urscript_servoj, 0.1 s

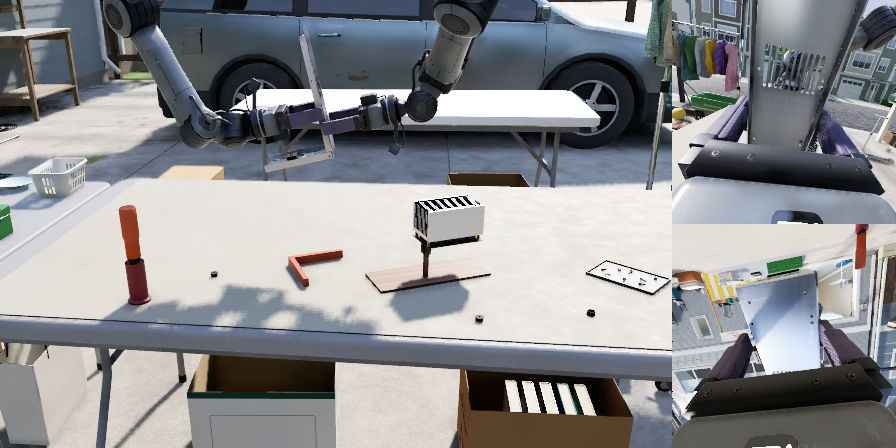R joints 48 1 -85 39 -57 50 -2, 364 142 318, -46 86 -21, -88 -48 -2, 94. L joints 17 48 -95 80 62 43 -120, 349 165 348, 56 -80 21, -82 -57 0, 91. Torso joints 730. Base. Camera -823 -770 642, 74 57 -36, 60 -80 -2
servoj([0.8296, 0.0090, -1.4839, 0.6738, -1.0021, 0.8735, -0.0382]) # right
rq_move(0) # right
servoj([0.2881, 0.8331, -1.6531, 1.3894, 1.0891, 0.7586, -2.0961]) # left
rq_move(7) # left
set_torso([0.730])
set_base([0.000, 0.000, 0.0000])

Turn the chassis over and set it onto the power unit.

servoj([0.8715, -0.0599, -1.5977, 0.5735, -0.9872, 0.9869, -0.0302]) # right
servoj([0.2903, 0.8356, -1.6546, 1.3937, 1.0876, 0.7569, -2.0975]) # left
rq_move(34) # left
